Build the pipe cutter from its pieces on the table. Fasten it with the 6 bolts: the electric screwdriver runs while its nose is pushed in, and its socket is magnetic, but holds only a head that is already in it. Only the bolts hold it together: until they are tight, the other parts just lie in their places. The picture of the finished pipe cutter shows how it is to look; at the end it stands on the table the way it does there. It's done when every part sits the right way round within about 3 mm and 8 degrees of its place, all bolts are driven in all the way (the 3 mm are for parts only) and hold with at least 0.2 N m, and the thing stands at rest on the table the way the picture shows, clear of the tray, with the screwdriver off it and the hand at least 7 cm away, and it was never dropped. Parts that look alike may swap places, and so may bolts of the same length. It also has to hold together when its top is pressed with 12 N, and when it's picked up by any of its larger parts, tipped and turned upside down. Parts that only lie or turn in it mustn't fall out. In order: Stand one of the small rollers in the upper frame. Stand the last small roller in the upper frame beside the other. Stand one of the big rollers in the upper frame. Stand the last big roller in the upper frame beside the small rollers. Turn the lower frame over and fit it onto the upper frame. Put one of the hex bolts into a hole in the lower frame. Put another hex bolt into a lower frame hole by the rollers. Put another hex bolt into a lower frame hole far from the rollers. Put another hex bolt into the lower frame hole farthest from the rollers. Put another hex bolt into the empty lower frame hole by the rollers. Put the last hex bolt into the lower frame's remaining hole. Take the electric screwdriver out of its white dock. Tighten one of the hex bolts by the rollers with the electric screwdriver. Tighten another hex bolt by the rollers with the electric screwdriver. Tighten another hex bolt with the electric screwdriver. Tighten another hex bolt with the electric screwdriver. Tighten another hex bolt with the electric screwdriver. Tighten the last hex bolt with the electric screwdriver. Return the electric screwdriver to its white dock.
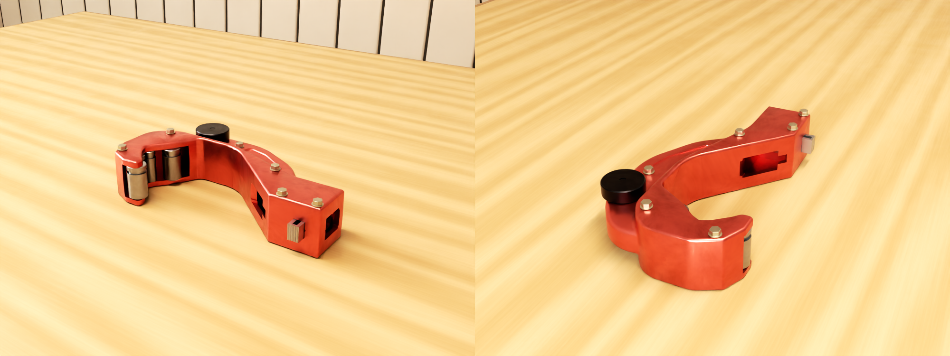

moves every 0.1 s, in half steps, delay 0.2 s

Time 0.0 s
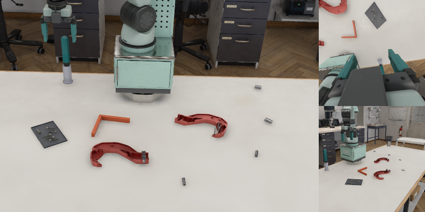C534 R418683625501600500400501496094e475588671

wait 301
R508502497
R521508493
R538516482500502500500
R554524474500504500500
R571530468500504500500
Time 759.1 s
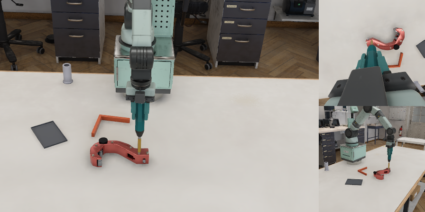C534 R497721558501600500400501503032e493610621

R500504500
R500504500
R500506500
R500506500
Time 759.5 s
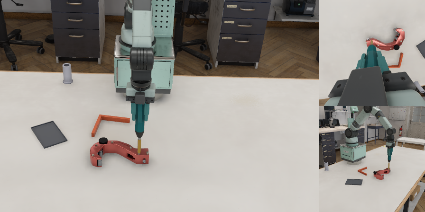C534 R497722558500600500400500503032e493611621

R500506500
R500506500
R500506500
hold
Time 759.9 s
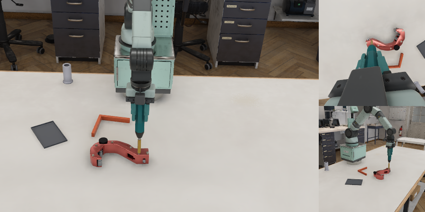C534 R497722557500600499400500503032e493611620

hold
hold
hold
hold
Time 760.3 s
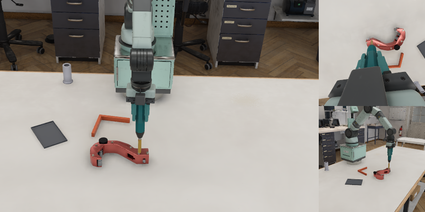C534 R498722557501600500400501503032e493611620

hold
R501506502502500499500
hold
R503504501
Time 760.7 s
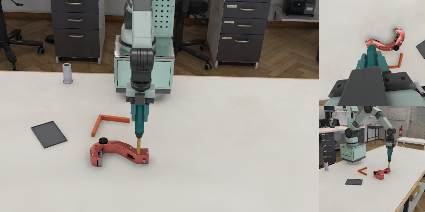C534 R497722557500600499400500503032e493611620

hold
hold
hold
hold
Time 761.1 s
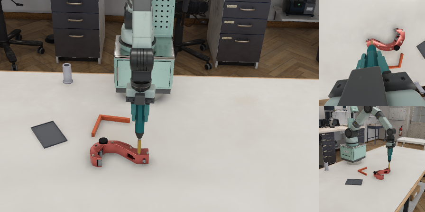C534 R497722557500600499400500503032e493611620

hold
hold
hold
hold
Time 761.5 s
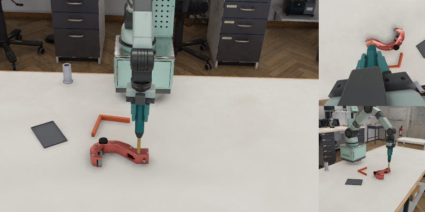C534 R497722558500600500400500503032e494611620

hold
R502506506
R503506508
R505508507
